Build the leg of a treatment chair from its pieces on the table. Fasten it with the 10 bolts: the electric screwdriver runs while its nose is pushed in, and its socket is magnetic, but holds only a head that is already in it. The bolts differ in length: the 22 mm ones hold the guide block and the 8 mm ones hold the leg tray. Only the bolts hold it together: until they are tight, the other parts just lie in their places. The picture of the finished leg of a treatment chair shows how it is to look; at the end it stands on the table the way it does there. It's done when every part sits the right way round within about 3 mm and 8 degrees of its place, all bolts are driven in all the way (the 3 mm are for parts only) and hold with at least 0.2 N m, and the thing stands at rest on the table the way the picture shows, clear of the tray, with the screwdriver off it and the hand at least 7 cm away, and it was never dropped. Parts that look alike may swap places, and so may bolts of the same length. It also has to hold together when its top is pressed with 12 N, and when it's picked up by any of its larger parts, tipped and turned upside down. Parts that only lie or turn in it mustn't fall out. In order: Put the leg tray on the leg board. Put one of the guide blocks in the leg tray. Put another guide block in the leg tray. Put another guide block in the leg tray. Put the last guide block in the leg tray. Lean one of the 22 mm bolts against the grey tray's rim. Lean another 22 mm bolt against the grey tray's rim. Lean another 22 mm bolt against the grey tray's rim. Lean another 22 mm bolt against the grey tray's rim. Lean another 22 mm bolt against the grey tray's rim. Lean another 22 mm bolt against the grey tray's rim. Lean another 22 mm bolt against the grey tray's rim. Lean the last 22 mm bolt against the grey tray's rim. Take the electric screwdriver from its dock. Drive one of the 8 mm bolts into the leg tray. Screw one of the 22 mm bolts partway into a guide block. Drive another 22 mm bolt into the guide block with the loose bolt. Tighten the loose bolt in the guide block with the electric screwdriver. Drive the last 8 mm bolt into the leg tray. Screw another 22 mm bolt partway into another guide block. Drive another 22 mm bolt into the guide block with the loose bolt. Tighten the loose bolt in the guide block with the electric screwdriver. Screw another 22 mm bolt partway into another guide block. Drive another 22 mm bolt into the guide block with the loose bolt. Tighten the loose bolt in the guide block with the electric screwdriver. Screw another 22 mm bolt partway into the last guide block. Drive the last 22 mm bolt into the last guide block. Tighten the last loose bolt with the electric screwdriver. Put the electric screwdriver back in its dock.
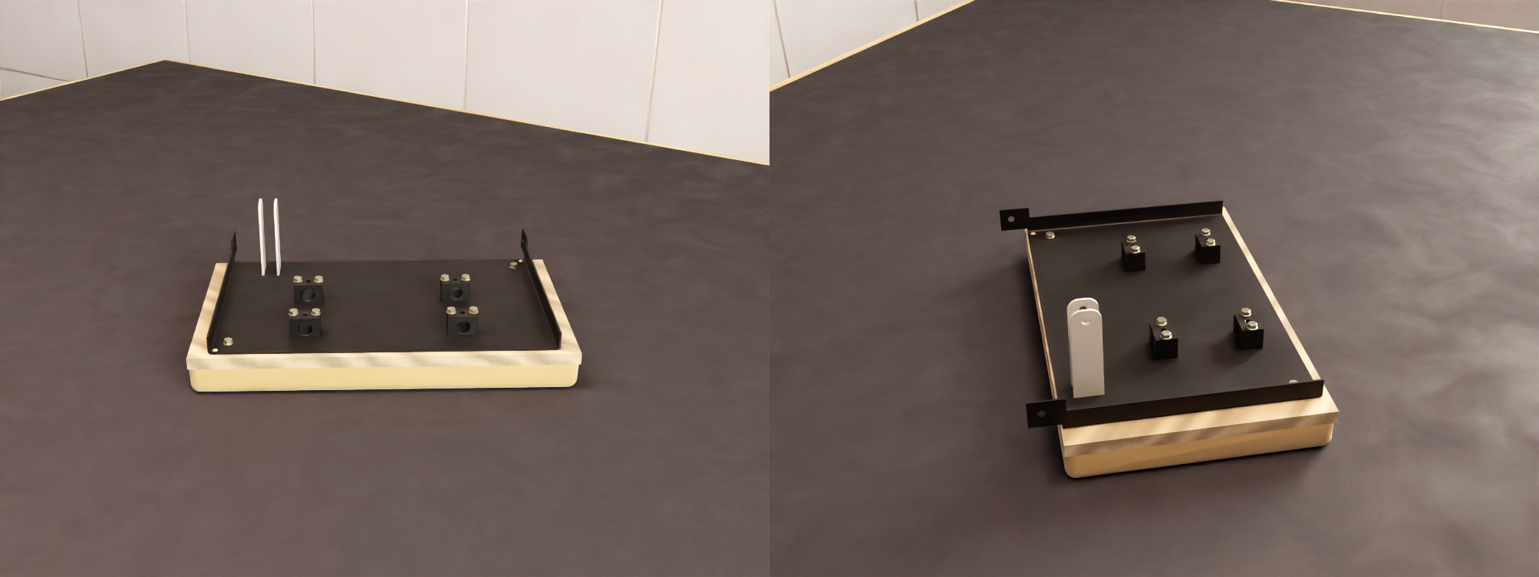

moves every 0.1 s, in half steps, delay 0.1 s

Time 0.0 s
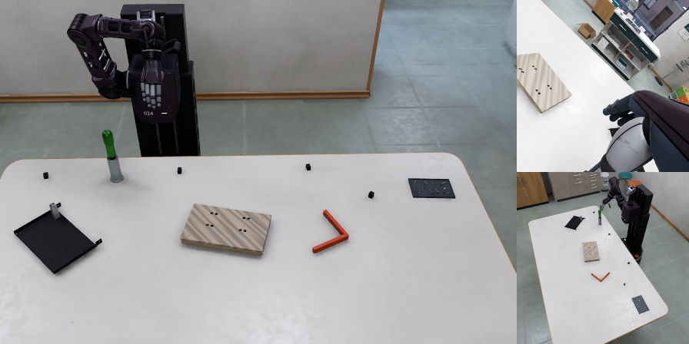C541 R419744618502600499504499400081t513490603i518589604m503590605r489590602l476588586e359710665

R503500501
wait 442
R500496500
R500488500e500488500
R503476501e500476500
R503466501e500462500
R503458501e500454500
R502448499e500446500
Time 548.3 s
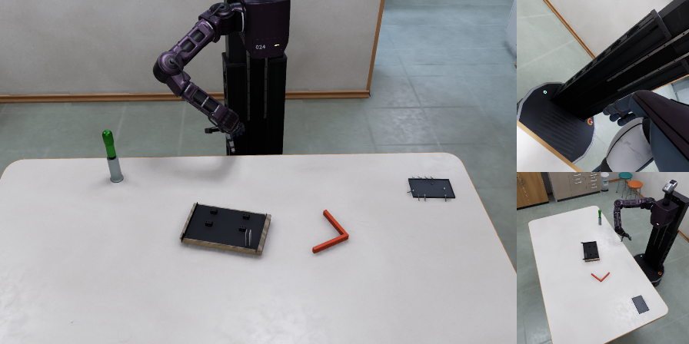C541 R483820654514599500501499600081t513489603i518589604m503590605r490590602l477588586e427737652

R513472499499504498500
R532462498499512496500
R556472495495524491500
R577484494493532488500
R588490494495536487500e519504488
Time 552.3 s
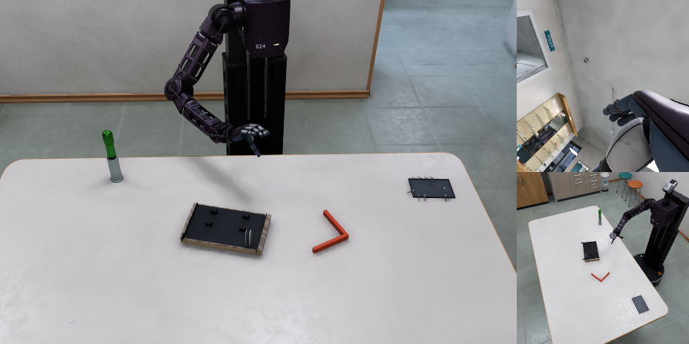C541 R502779597566520428522403493081t513489603i518589604m503590605r490590602l477588586e429780683

R426508482504512462500
R423508483504512460500
R424508487504512460500
R425512490504512460500
R425514495504514462500
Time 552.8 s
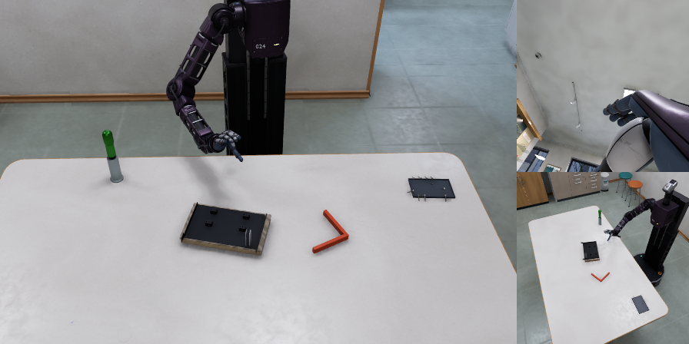C541 R483781592563501422488401489081t513489603i518589604m503590605r490590602l477588586e430783686

R424516497504514462500
R423514502504514462500
R422514505504514460500
R421512507504514462500
R419514508504516462500
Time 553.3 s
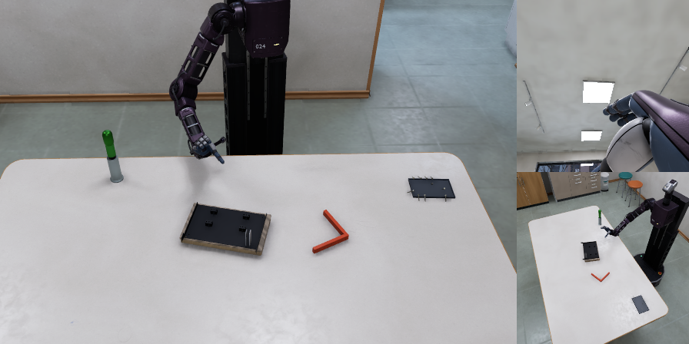C541 R464785593551485415456411490081t513489603i518589604m503590605r490590602l477588586e432786691

R419514512504516462500
R419518517506516461500
R416516522504518462500
R418516526505520464500
R418516532505522464500e493508537
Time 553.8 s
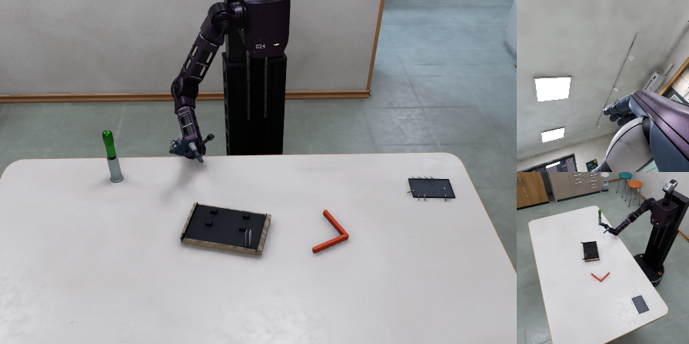C541 R443789597533475409430429494081t513489603i518589604m503590605r490590602l477588586e432788697

R420516538505522464500
R423514539504522466500
R423512539504524466500
R422514541507524467500
R419514546507526467500
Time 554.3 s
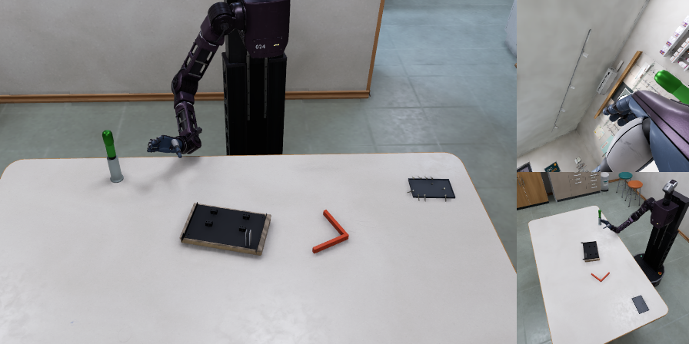C541 R422793606507473404412453507081t513489603i518589604m503590605r490590602l477588586e431790707

R419512551505528470500
R422510558504530471500
R424506564505532474500
R426504570506534476500e501500547
R422502571508534476500
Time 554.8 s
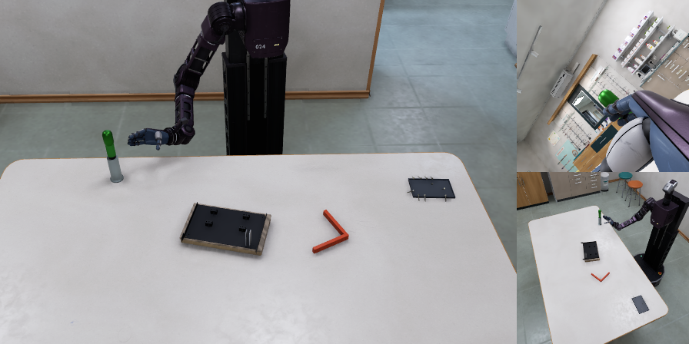C541 R402796620478479405407474527081t513489603i518589604m503590605r490590602l477588586e432791719

R423504567507532478500
R427502561505530479500
R441502540504526483500
R456498509503516490500
R473496485
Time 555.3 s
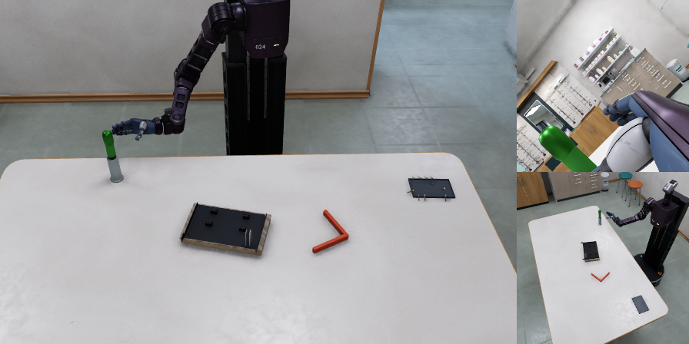C541 R384797634453490412413488548081t513489603i518589604m503590605r490590602l477588586e433790727

R489496483502502499500
hold
hold
hold
hold
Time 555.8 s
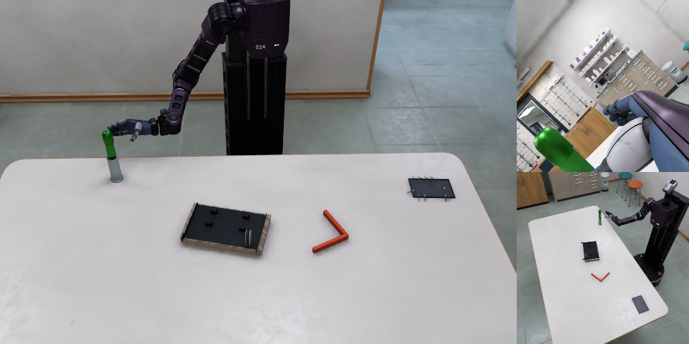C541 R381797632452491413414488549081t513489603i518589604m503590605r490590602l477588586e432790724

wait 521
R501498497
R496498480
R490498457
R485498439
R484498431
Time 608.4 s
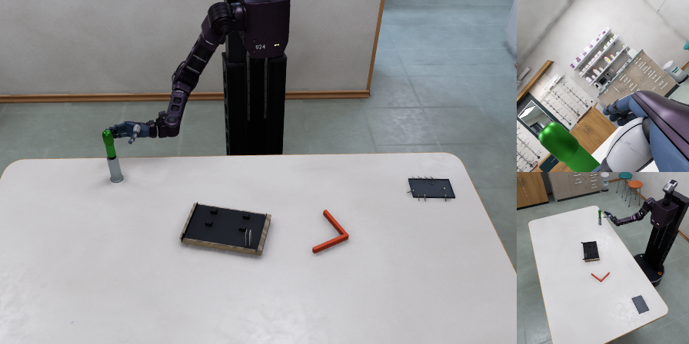C541 R380797627452490413414488549081t513489603i518589604m503590605r490590602l477588586e432791720

R481496434e488490432
R479494440500498500500
R477494442
R478494444499500498500
R480494454
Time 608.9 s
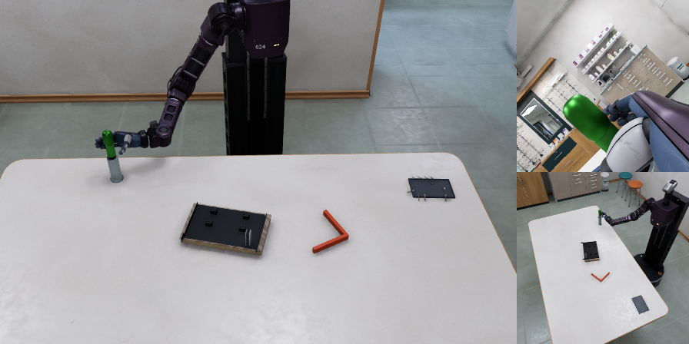C541 R374796611452490413413488549081t513489603i518589604m503590605r490590602l477588586e429789705

R482496466
R485496478
R487496484
R493496492
R497498497
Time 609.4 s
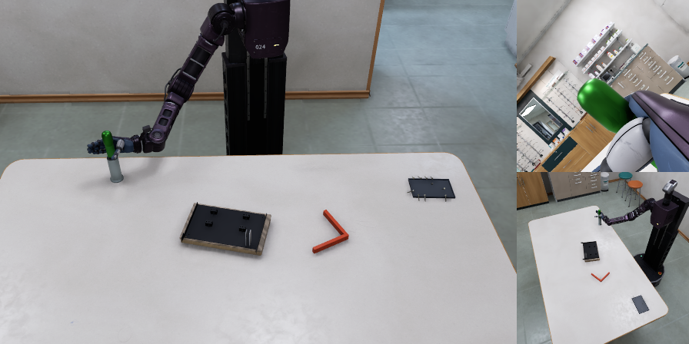C541 R370795604452490413414489549081t513489603i518589604m503590605r490590602l477588586e429786695

hold
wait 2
Rt500501501i500498501
Rt503509503i500480503m500492500r500498501
Rt509525503i500453491m501464493r500479501l501491504
Rt512547495i499445466m501446468r501446482l503463504
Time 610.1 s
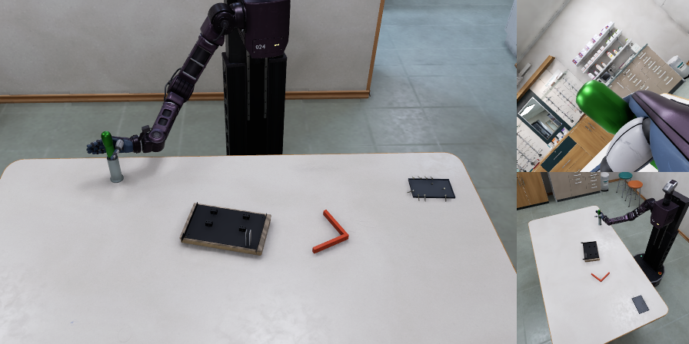C541 R370795604452491413414489549081t513491604i518585606m503588605r490590602l477588586e429786694

Rt512553485i499465449m501454455r502444459l505444484
Rt507541481i500490460m501478457r500464448l505453459
Rt503521487i500504480r500490465l501478457
Rt502510491i501506489m500500488l499500470
Rt501508493i500505488m500502489r501502490l499506483
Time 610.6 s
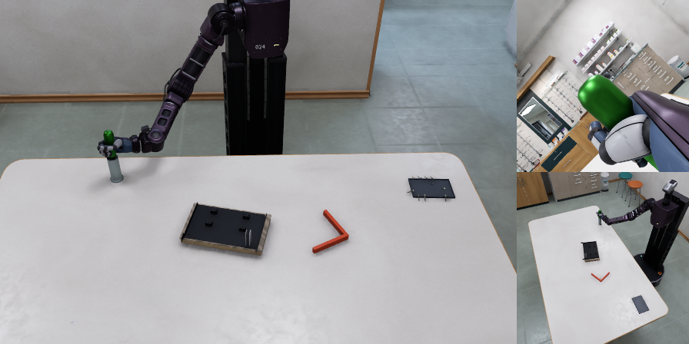C541 R369795604452490413414489549000t528548591i517532564m505532564r491529561l481529560e429786694

R507498502500500500500t502508492i501506489m500502489r501503489l499507482
R508492503t500507494i500506487m500503488r501503488l500506483
R508480503t500506495i501508488m500504489r500504488l501507483
R508470503t499505496i500508486m499505488r500505487l500508483
R506464504i501509487m499506488r499506487
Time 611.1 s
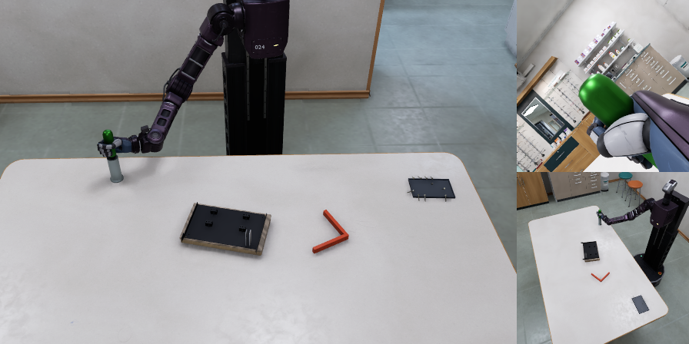C541 R369794604453490412413488548000t529552586i517531562m505531562r492528559l482527557e428786695

R503460503t499505497i500509487m499506487r499507486l500507482
R501456502t499506497m500507487r499508486
R500444500i500509486m500507486r500508485l501507482
R501434502m500508486e481488505
R501428502l501507481
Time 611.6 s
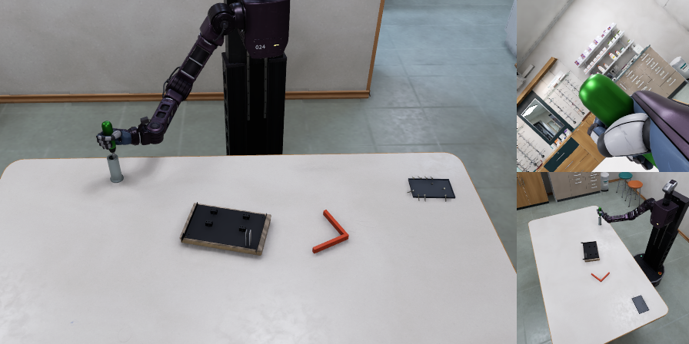C541 R370785604452490413413489549000t529553585i517531561m505531561r492527558l482527556e427785697

R501428502t500507497m500508485
R503434501r499508485
R504442500i501508486
R504462500t499508495m500508485r499508484
R503480501t499509495i501508485
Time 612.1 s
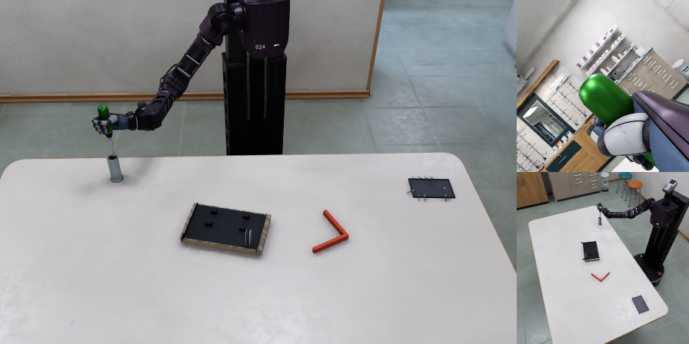C541 R370769604452490413414489549000t529553587i517531561m505530560r492527557l482526556e423783697

Rt499509494l501508481
Rm499508484
R503498501502500499500t499510493i500508485r499508484
Rl500508480
Rm499508484r499508483
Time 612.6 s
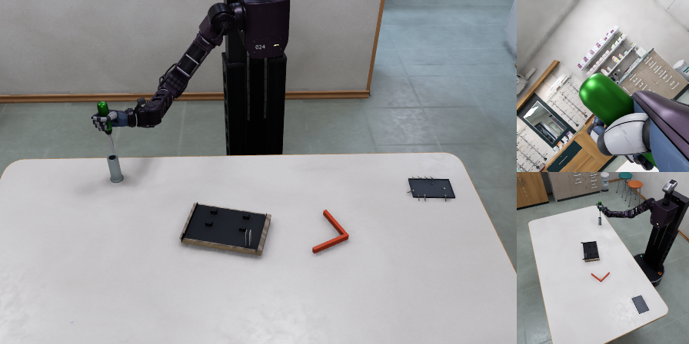C541 R370767604452490413413489549000t529553586i517531560m505530560r492526557l483526556e423782697

Rt499510493i500508484
hold
Rt498511493r500508483
hold
hold
hold
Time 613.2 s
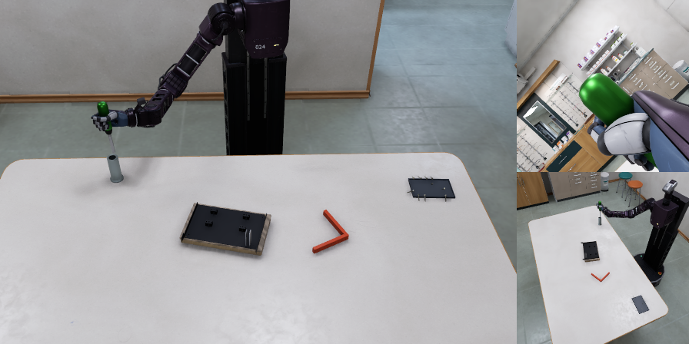C541 R370767604452491413413489549000t529554586i517530560m504530560r493525555l483525555e423782697

hold
Ri500508484
Rm500508484r499510485
hold
Ri500508483r499510486
hold
hold
hold
Rr499510487
hold
hold
Rl500508481
hold
Rm499508483
Rt499510493i499508482
hold
Rr498510487
hold
Rl499508481
hold
Ri500508482r499510488
hold
hold
hold
Rt498510494
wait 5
Rr500510487
hold
Rm500508484
hold
hold
hold
Rm499508484
Rt499511493r499510487
hold
hold
Rt499511492
hold
hold
Rr498510488
hold
hold
hold
Ri501508482
Rr499509486
hold
Ri500508482
hold
hold
Rr500509485
hold
Rl500509482
Rt498510493
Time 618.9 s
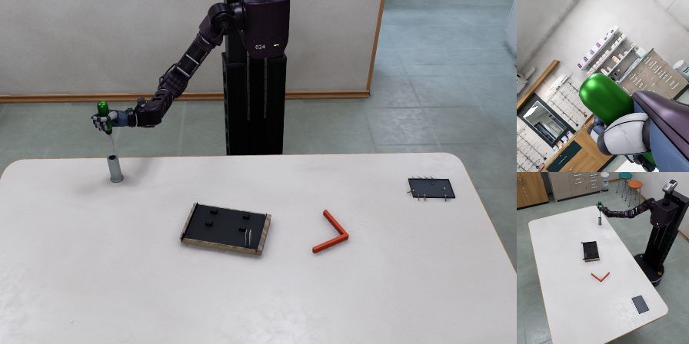C541 R370767604452491413413489549000t529554586i517530560m505529560r492526557l482525555e423782697

Rr499508485
hold
Rm500508484
Rr499508484
hold
hold
hold
Rt498510494
hold
hold
Rl499508482
Rm499508484
hold
hold
hold
Ri499508482r500508484
hold
hold
hold
Ri500508482r499508483
Rl500509482
hold
hold
hold
Rr499510485
hold
Rr499510486
Rt499510493
hold
hold
Rm499508485r499510487
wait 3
Rr499510487
hold
hold
R503488501m500508485
R502476499
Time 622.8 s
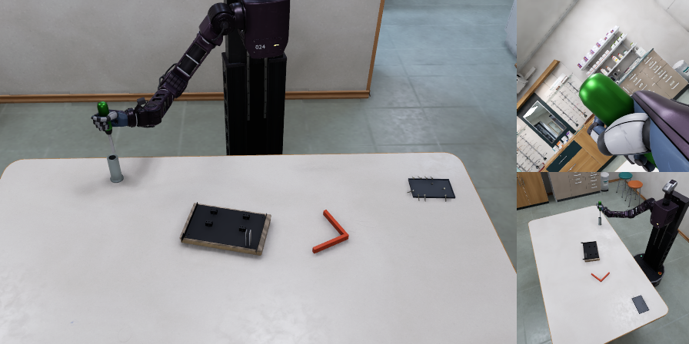C541 R370767604452491413413489549000t529553587i516530560m504529560r493525555l482525555e423782697

R502470499
R504472500r499510488l499508482
R503482501
R503490501i501508482
hold
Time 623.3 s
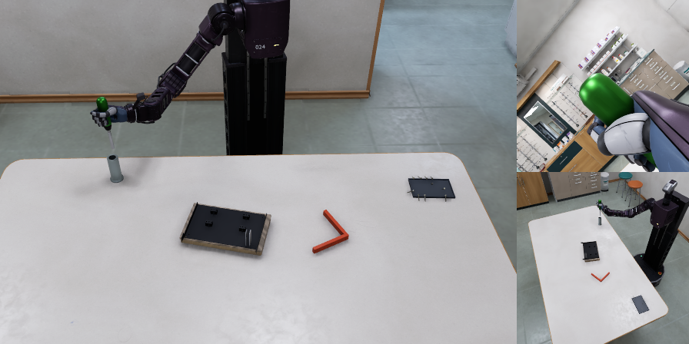C541 R370762604452491413414489549000t529553587i516530560m505529560r493525556l482524555e422781696

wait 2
Ri500508482l500508482
B502501504
B506502514
B512503526
B517504538
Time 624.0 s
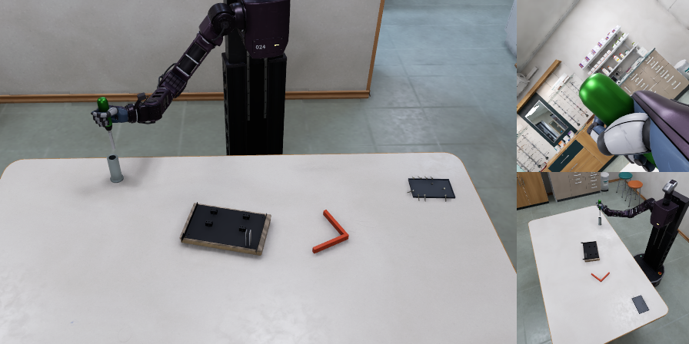C541 R372761602453490412413489548000t529553587i517530560m505529560r493525556l482525555e423781694

B522506548
Rm499508484 B526508558
B530509566
B532510573
B534511577
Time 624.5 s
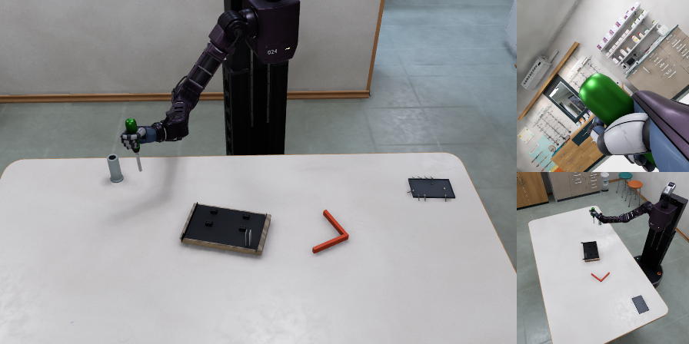C541 R406762569470490405406489531000t529553587i517530560m505529560r493525556l482525555e439781669

B535512580
B537512582
Rt499510494r499510488 B536512581
B535511579
B533511574
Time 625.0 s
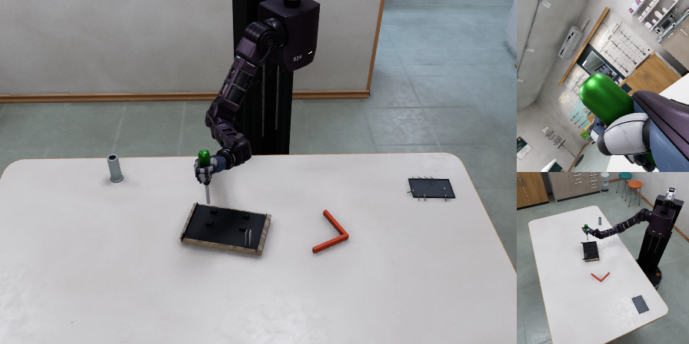C541 R471762532498491400401489503000t529553587i517530560m504529560r493525556l482525555e473781638

Rt499510493 B531510569
B527508560
B523507552
B518505542
B513504530
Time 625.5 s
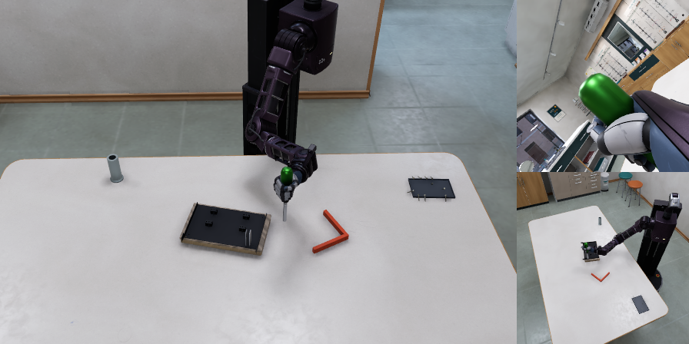C541 R526762517520491402402489481000t530553587i517530560m504529560r493525556l482525555e508781620

B508502518
hold
hold
R497496503
hold
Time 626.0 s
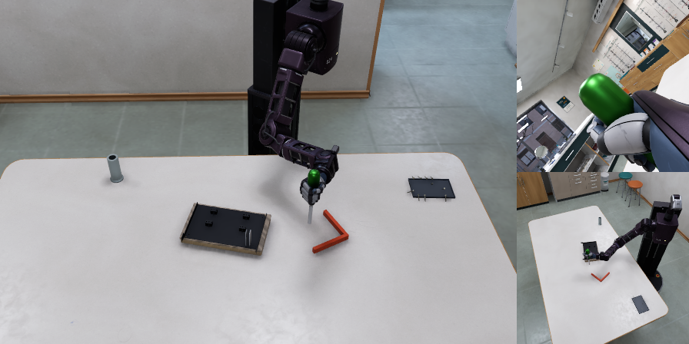C541 R545762515528491404404489474000t530553587i517530560m504529560r493525556l482525555e517781616

hold
Rl500509482
Ri499508482
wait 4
Ri500508482
hold
hold
Rl500508482
hold
hold
Rm500508485
hold
hold
hold
Rr499510489l499508482
hold
hold
hold
Rr499510488
hold
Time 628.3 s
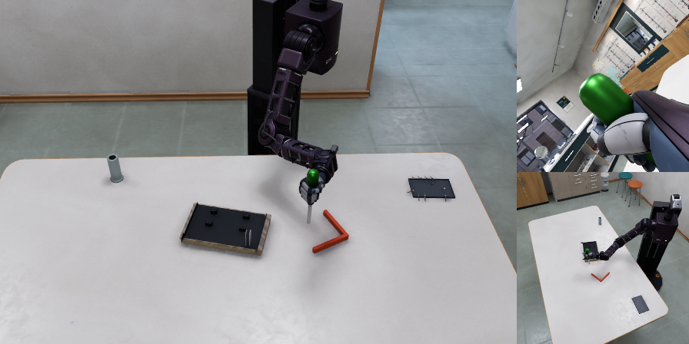C541 R545761515528491404404489474000t530553587i517530560m505529560r493525556l482525555e516781617

Ri501508482
hold
Rl500508482
hold
hold
Rm499508484
Ri500508482
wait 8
Rl500509482
hold
Rt498510494
hold
Rr498510487
hold
hold
hold
Ri500508482
Rr499510488
Rl500508482
hold
hold
hold
Rt499510493
Rl499508482
Rr499510488l500508482
hold
Rl500508482
hold
hold
hold
hold
hold
hold
hold
Rr500510488
hold
Rm500508485
Rr499510488
hold
hold
hold
hold
hold
hold
hold
Rr498510488
hold
Rt498510493
hold
hold
Rr499510488
hold
hold
Rm499508484
hold
hold
hold
Rl499508482
hold
Rt499509494
hold
hold
hold
Rl500508482
hold
hold
hold
hold
hold
hold
hold
Rr500510488
Rl500509482
hold
Rr499510488
hold
hold
hold
R503496503499498498500
R506494504496492495500
R510496505494484490500
R513504506492476484500
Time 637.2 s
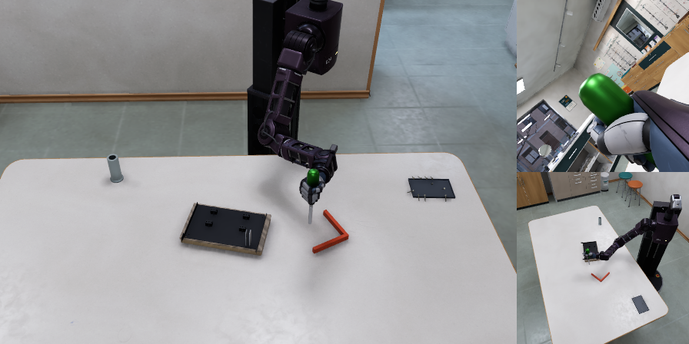C541 R546761515530488405405490471000t530554586i517530560m504529560r493525556l482525555e516781617

R517512506490470480500
R518516508489468478500r498510488
R518516508489468478500
R520518507491468478500
R521520505493468477500
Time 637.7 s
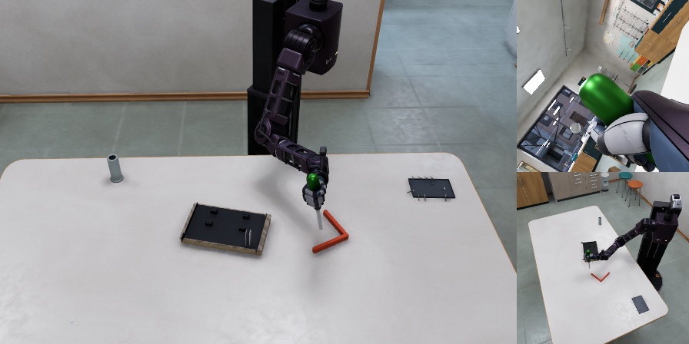C541 R551764516549473417415503448000t530554586i517530560m504529559r492525556l482525555e513783621

R521520505498466477500m500508485
R521520505500466478500e495504508
R520520507502466478500
R522520507504466477500l499508482
R524520506507466478500e516512509
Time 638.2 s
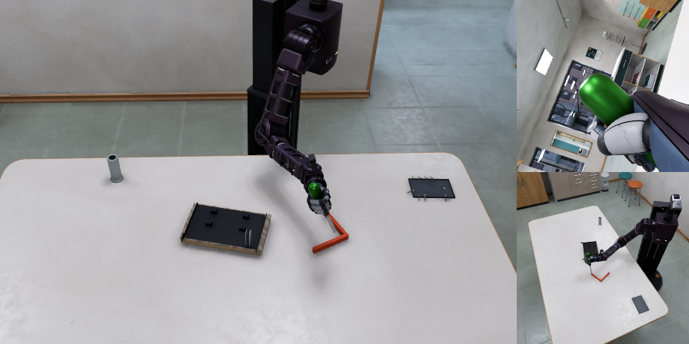C541 R557768518564460434434517427000t530554586i516530560m505529559r492525556l482524554e513785624

R524520506509466479500
R524522506512466480500
R524526506516468481500e562524515
R526526507519468482500e541512506
R526528507521470483500r499511489e504498494
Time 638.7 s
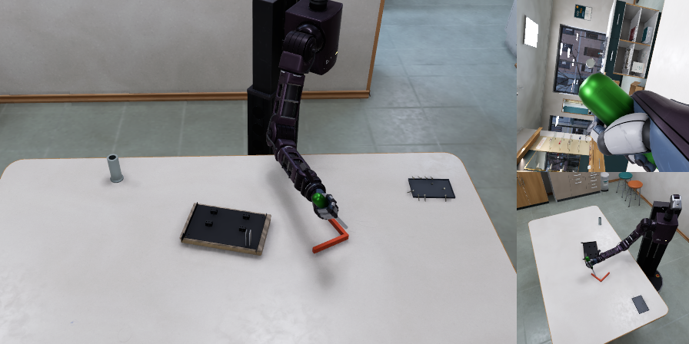C541 R563772521571453448459532415000t530554586i516530560m505529559r492525555l482524554e523790627

R524526506524472484500l500509482
R524526506526474485500
R524524508529474487500
R527524509531476486500e462476480
R529524508532480488500e456470476
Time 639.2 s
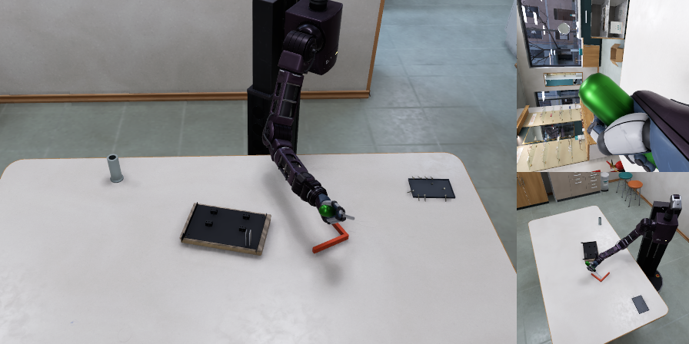C541 R569779523576452456487556418000t530554586i516530560m505529559r493525555l482524554e519788625

R529524508534482489500r499511490
R527526509538486492500
R528526511540488493500l500509483
R528526511540490493500e447420446
R535524512540492493500
